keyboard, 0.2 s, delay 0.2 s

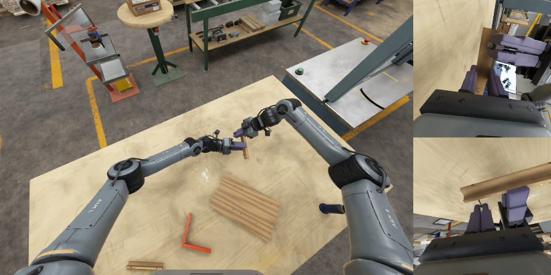R 164 674 345, -56 83 2, -5 -1 -100, 6. L 194 693 282, 97 24 5, 24 -97 1, 28. Base. Head 0 64. Camera 779, 0 90 44, 100 0 0

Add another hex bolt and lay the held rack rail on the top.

R> d2 x6 L> x28
